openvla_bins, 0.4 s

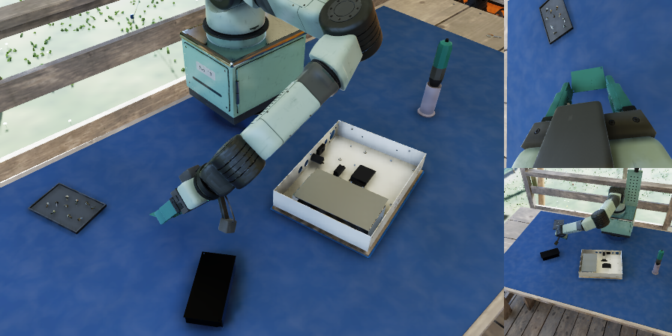R -157 85 1017, -59 43 68, 62 -30 73, 66. Camera 830, 0 -74 -68

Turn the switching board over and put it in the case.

161 124 129 110 125 76 152
